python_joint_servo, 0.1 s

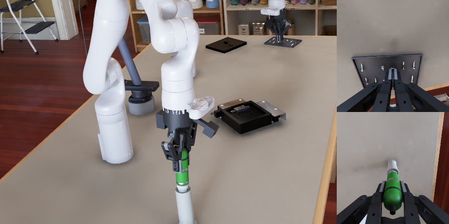R joints -18 25 26 100 -8 58 37, 392 -606 195, -5 -5 -100, -16 -98 6, 31. L joints -61 46 -18 97 28 35 137, 388 740 33, 4 11 -99, -94 35 0, 2. Camera 810 -1582 851, -36 82 -44, 93 35 -12
right.servo_j([-0.319, 0.429, 0.461, 1.738, -0.138, 1.019, 0.650])
right.gripper.move(0.031)
left.servo_j([-1.073, 0.808, -0.317, 1.687, 0.489, 0.613, 2.395])
left.gripper.move(0.002)

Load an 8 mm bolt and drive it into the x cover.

right.servo_j([-0.313, 0.398, 0.468, 1.697, -0.122, 1.087, 0.639])
right.gripper.move(0.000)
left.servo_j([-1.082, 0.772, -0.346, 1.674, 0.469, 0.679, 2.416])
left.gripper.move(0.000)
